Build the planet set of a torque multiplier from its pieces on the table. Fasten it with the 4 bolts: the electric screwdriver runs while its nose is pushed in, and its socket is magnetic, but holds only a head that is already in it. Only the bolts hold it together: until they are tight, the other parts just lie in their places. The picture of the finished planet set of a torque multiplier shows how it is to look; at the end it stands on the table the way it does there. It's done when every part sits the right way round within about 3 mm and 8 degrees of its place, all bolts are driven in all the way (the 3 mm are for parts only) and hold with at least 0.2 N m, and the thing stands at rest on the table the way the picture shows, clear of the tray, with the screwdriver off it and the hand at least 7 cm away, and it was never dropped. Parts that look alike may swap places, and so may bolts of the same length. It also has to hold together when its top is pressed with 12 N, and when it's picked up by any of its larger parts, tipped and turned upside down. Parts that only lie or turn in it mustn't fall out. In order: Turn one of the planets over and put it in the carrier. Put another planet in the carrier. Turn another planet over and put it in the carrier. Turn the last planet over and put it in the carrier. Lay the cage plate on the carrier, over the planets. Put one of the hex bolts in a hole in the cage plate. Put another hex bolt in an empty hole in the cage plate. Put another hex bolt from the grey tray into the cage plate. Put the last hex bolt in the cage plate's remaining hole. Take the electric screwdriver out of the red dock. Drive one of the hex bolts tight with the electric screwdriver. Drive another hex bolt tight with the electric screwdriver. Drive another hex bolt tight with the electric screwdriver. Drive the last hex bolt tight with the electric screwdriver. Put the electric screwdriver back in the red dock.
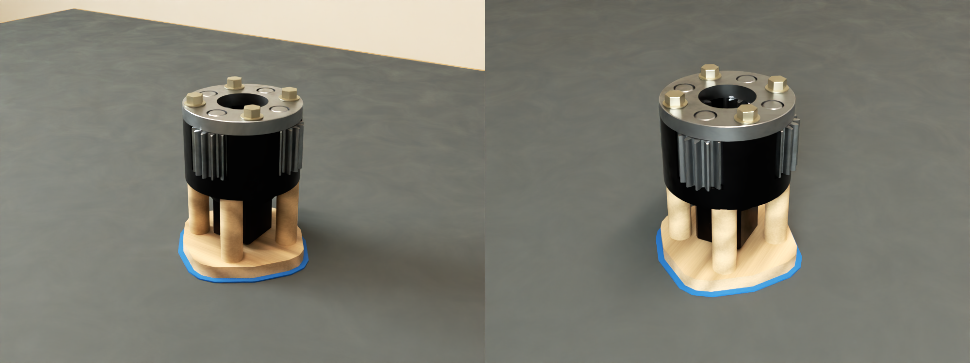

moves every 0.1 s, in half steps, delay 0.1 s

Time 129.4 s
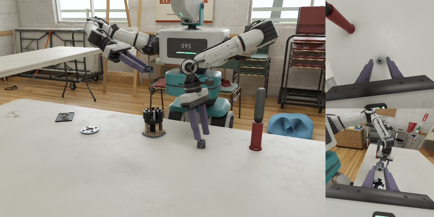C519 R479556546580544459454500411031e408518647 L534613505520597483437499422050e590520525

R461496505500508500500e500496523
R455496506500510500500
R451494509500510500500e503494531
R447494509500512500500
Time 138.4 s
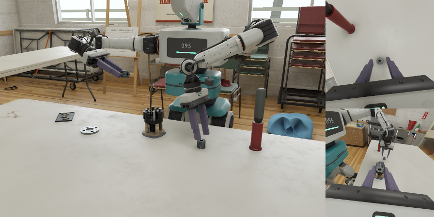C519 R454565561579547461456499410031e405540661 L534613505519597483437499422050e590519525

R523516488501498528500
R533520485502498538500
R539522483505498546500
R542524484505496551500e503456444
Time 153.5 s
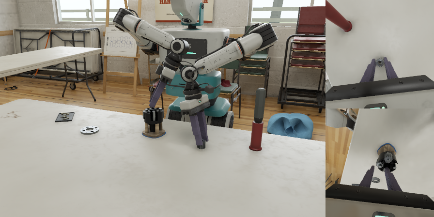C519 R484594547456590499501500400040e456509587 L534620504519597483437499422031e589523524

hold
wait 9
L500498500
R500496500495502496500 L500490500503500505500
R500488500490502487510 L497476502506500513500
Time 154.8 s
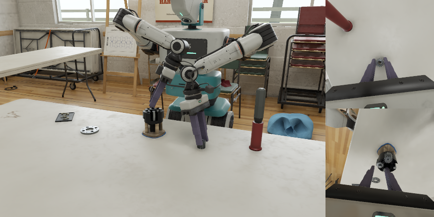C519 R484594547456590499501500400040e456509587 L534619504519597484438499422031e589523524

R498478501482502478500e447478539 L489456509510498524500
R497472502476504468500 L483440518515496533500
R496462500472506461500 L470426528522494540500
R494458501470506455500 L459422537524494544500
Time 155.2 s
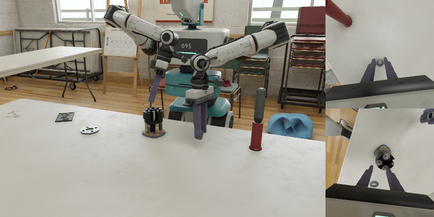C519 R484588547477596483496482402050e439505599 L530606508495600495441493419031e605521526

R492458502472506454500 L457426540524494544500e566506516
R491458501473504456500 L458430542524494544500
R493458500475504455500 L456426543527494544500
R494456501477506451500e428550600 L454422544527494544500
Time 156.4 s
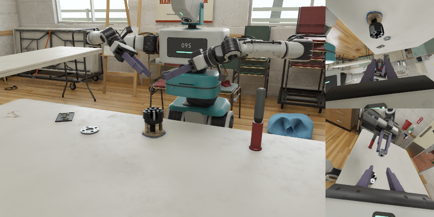C519 R479560548566548442452467419050e404535653 L500559535417540538457497410031e628536532

R506472494487492445500 L479484515514500519500e496544498
R514482492488492446500e500546496 L491494508506500510500
R518492491489490448500 Le500518500
R523494491488488449500e505554469 L499498503501500502500
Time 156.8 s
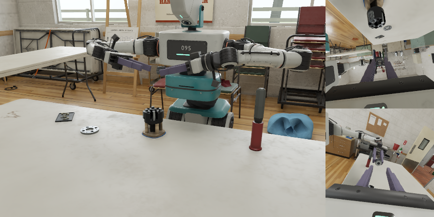C519 R481554546581512443445481418050e404547657 L496556538413526541458500409031e628545531

R524500490489484448500 Le499504498
R523498488489484448500
R522502489490484450500
R520498490490484457500e528566450
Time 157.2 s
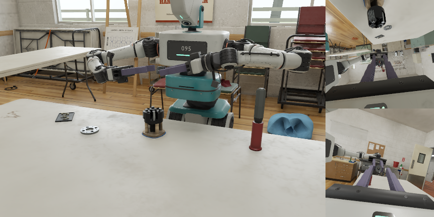C519 R486554543584471454451496413050e406566645 L496556538412526541458500409031e628546531

R515500493493488469500 Le500500500
R510500497496494482500e517528478
Le500508500
R502498503499498498500e503498498
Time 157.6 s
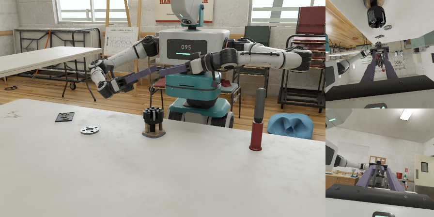C519 R488554542581457460456500410050e410574640 L496556538412526541458500409031e628545531

Le500506500
hold
hold
hold
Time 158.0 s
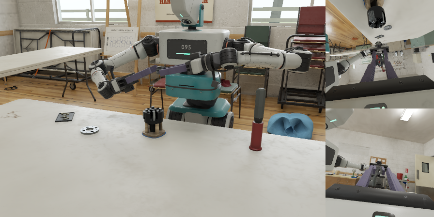C519 R488554542581456461457500410050e410574640 L496556538413526541458500409031e628546531

hold
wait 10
R505500497
R511502495
R515502493
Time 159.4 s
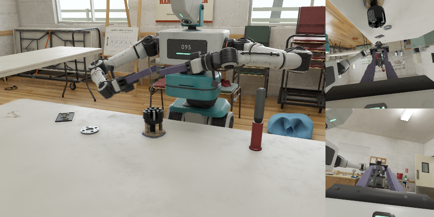C519 R489555542581457461457500410050e411574639 L496556538413526541458500409031e627546531

R520502490
R520498490
R512496493
R508496498
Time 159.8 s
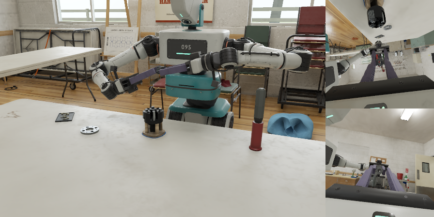C519 R493554540581456461457500410050e412576636 L496556538413526541458500409031e627546531

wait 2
R500500500500500500460
R500500500500500500460
R499500498500500500460
hold
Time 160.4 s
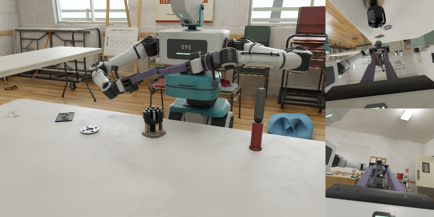C519 R494554540581456461457500410050e412576636 L496556538413526541458500409031e627546531

R500500500500500500460
R498500501500500500468 L501500502
hold
hold
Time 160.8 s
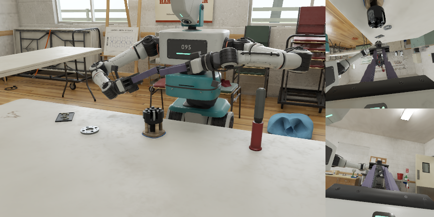C519 R494554540581456461457500410031e412576636 L496556538412526541458500409031e628546531

hold
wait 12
L502500499500502500519
hold
hold
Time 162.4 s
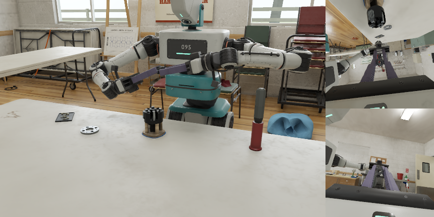C519 R493554540581457461457500410031e412576636 L496556538413526541457500410037e627546531

hold
hold
R498500501500498504500 L506500499
R497504502502498511500 L516500495
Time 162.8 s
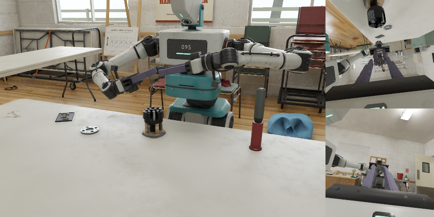C519 R493554540582457461457500410031e412576636 L497556538413526542457500410050e627546531

R493510500505498520500 L530500488e522514513
R492518498509496530500e480448503 L543500483e528522518
R494528494509494541500 L561500477
R495538491511492549500 L578498474
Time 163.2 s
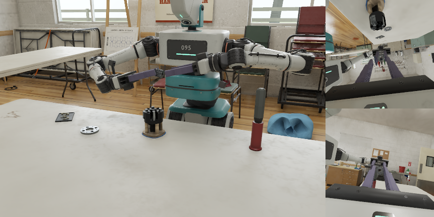C519 R492557540589474462460497408031e409569637 L504556535413526541457500410050e632549534

R494544487512492551500 L586500476
R494542487511492552500 L585500479
R495542489512490551500 L568500484
R495542489511490549500 L546500491
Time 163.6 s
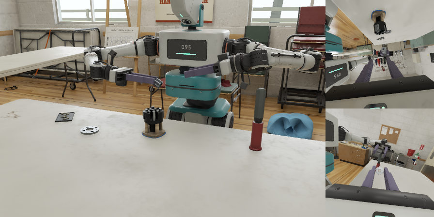C519 R490567537594514468469491406031e407554632 L523556530413526541458500409050e643549542

R495544489511490549500e512434455 L525500494
R496544486511490549500 L511500495e505500504
R496546486512488551500e528434443 L503502498
R496546486512488551500
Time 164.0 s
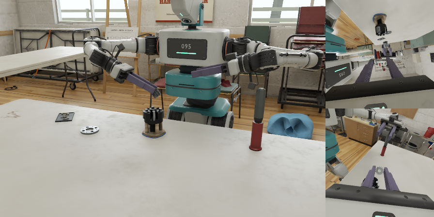C519 R489577535584550478481490402031e409541622 L528557529413526541457500410050e646548546

R497536490512486551500
R497536495514486550500
R498528497512488547500
R499520498510490539500
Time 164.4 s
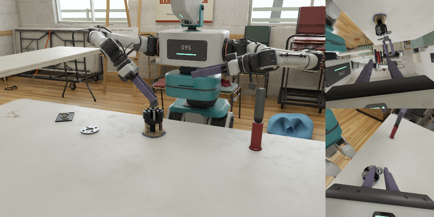C519 R488586533557582494495496400031e422525606 L528557529413526542457500410050e646549545

R500512500508492528500
R498508501506494517500
R500504500502496508500
hold
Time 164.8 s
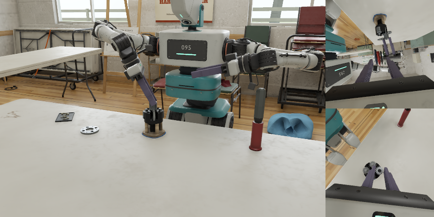C519 R488588533544590500500500400031e427521601 L528557529413526542457500410050e646549545

R501500502
hold
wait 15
R500502500
R500506500
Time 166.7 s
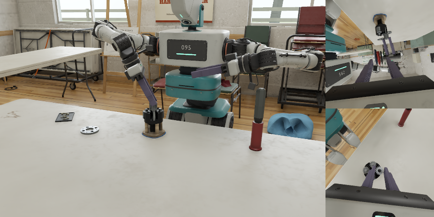C519 R488588533544590500501500400031e428521600 L528557529413526542457500410050e646549545

R501510502
R501510502
R501510502
R501510502
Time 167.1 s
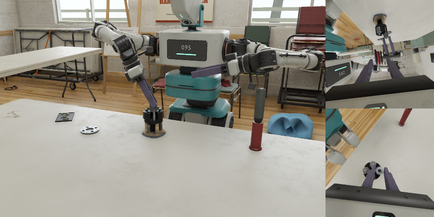C519 R488590533544590500501500400031e427522600 L528557529413526542457500410050e646549545

R500512500
R500512500e501496497
R500510500
R500510500
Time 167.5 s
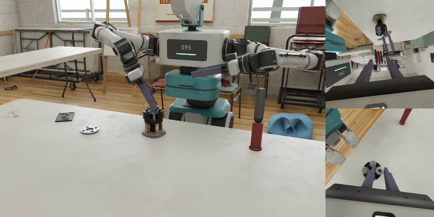C519 R488593533544590500500500400031e427522600 L527556529413526542457500410050e646548545

R500512500
R500510500
R500510500
R500510500
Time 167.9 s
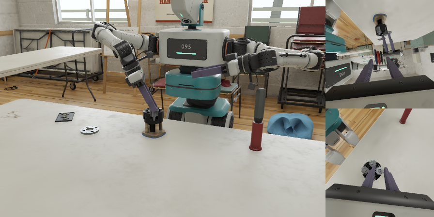C519 R488595533544590500501500400031e427523600 L527557529413526542457500410050e646548545

R500510500
R500510500
R500510500
R500508500
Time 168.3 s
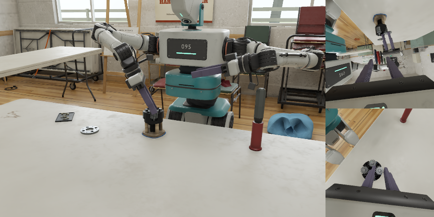C519 R488598533544590500501500400031e427525599 L528557529413526542457500410050e646548545

R500504500
hold
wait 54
R500500500500500500514
R500500500500500500509
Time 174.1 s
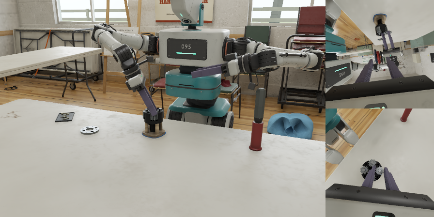C519 R488599533544590500501500400031e427525599 L528557529413526542457500410050e646548545

hold
hold
hold
hold
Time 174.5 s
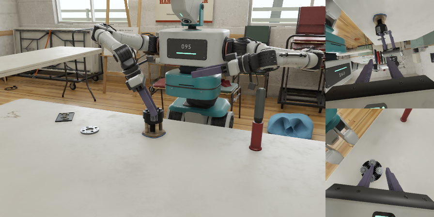C519 R488599533544590500501500400040e427525599 L528557529413526542457500410050e646548545

R500496500
R500488500
R494480501499500503540
R483476503500500504540
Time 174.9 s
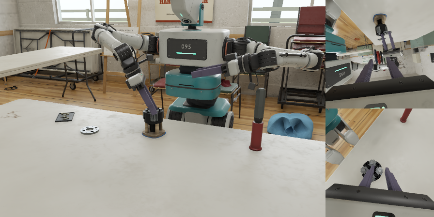C519 R488597533543590500501500400040e427524599 L528557529413526542457500410050e646548545

R465476507500500507540
R442482512499498510540
R426492517498498513536
R417506518501498513500
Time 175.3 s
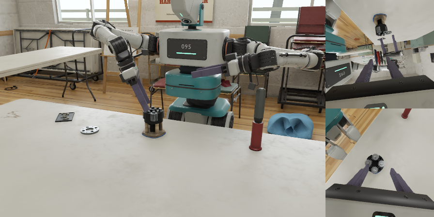C519 R476593536536593500501499400080e424521605 L528557529413526542457500410050e646548545

R413518518501498513500e482496528
R408528518499498514500
R409532520499498514500
R411534519499498514500
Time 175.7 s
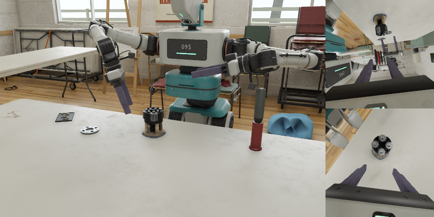C519 R457598540527596500503499400100e419521611 L528557529413526542457500410050e646548545

R413534518499498514500
R411534519500498516500e486506523
R410534517500498516500
R410534517499498514500
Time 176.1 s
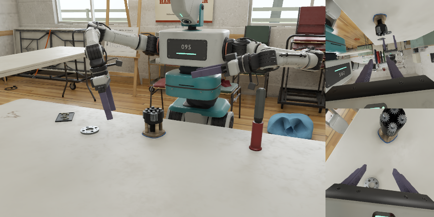C519 R437605544516599500505499400100e415524616 L528557529413526542457500410050e646548545

R414536520499498514500
R420538518499498514500
R432538516499498514500e493506511
R452536510498500513500
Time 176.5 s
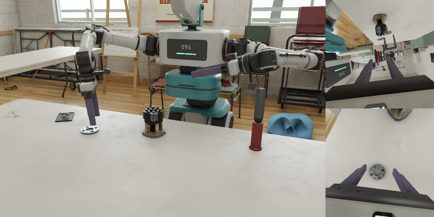C519 R419614548506600500506500400100e412527620 L527556529413526542457500410050e646548545

R471530506499500510500
R488524503500498507500
R497514502500498504500
hold
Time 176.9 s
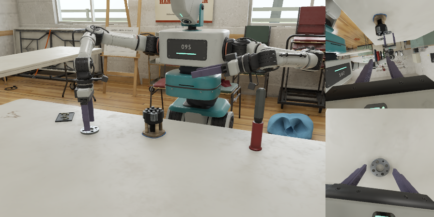C519 R415619549500600500507500400100e412528620 L527557529413526542457500410050e646548545

hold
R501500497
hold
hold
hold
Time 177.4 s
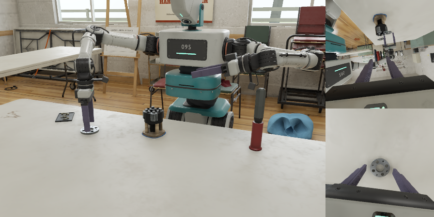C519 R415619549500600500507500400100e412528620 L528557529413526542457500410050e646548545

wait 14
R500502500
R500506500
R499514498
R497522499
R498524501e497518499
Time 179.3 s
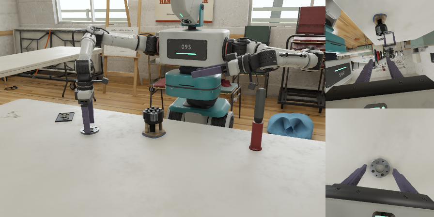C519 R415621548500600499507499400100e412529620 L528557529413526542457500410050e646548545

R500516500
R500508500e497514502
hold
hold
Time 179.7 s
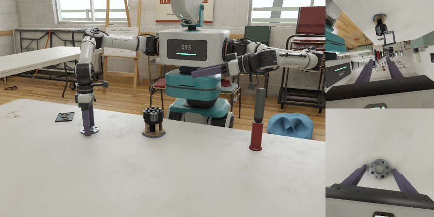C519 R415624549500600500507500400100e412532619 L528557529413526542457500410050e646549545

hold
R500500500500502500460
R500500500500502500460
R500500500500500500460
R500500500500500500460
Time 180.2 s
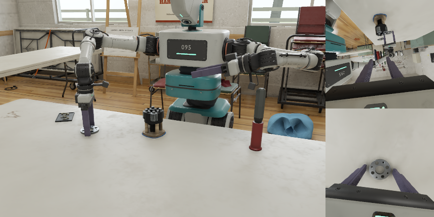C519 R415624549500600500506499400098e412532620 L528557529413526542457500410050e646549545

R498500501500500500460
R498500501501500502490
R500500500501500502490
R500500500500500500490
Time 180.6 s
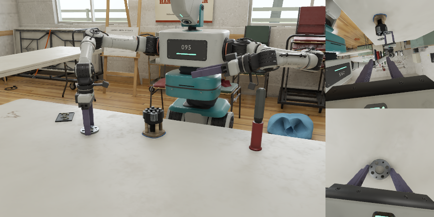C519 R415624549500600500507500400080e412532620 L528557529413526542457500410050e646549545

hold
hold
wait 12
R500490500
R503478501500504500500
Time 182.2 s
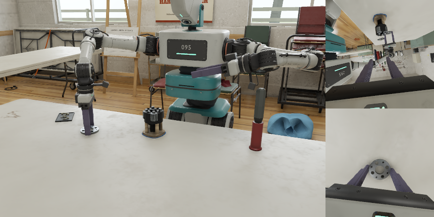C519 R415624549500600499507499400080e412532620 L527557529413526542457500410050e646549545

R511462498500508500500
R524450497500510500500
R545442494500512500500
R563438492500514500500
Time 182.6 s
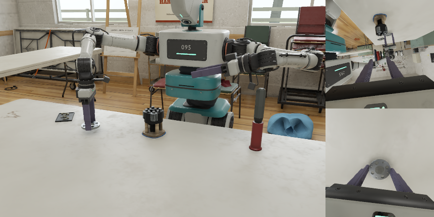C519 R418617548500600500501500400080e412529620 L527557529413526542457500410050e646549545

R574440490500514500500
R576446491500514500500
R580448489500514500500e524462478
R582448488502514499500
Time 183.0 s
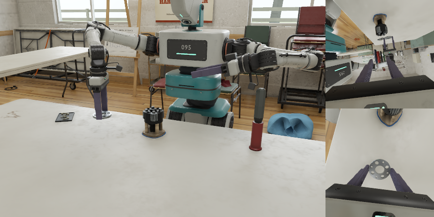C519 R433605546499600499491499400080e415522618 L527557529413526542457500410050e646549545

R580448489500514500500
R578452490499514498500
R585460490499514498500
R593470488500514500500e542470465
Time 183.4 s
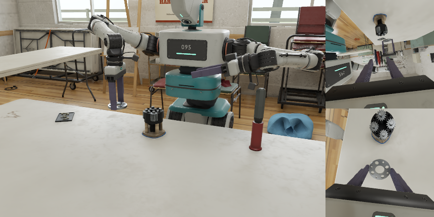C519 R453593544500600499478499402080e423513610 L527557529413526542457500410050e646548545

R594482489500514500500
R593490490499514498500
R588500491499514498500
R581508491500514500500e547488462
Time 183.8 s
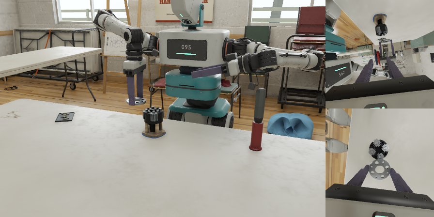C519 R471589542499600499469499405080e431509604 L528557529413526542457500410050e646548545

R563514492500512500500
R541516494499510498500
R520516497499508498500
R507514500
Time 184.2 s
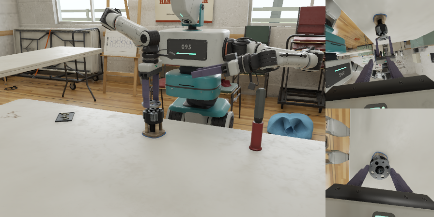C519 R486593540499600499459499409080e440509596 L528557529413526542457500410050e646548545

R501508502500502500500
hold
hold
hold
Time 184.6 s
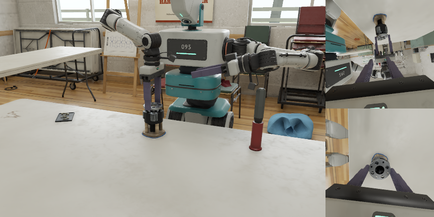C519 R486594540499600499458499409080e440509596 L528557529413526542457500410050e646548545

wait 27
R503502501
R503504501
R501508502
R500510500
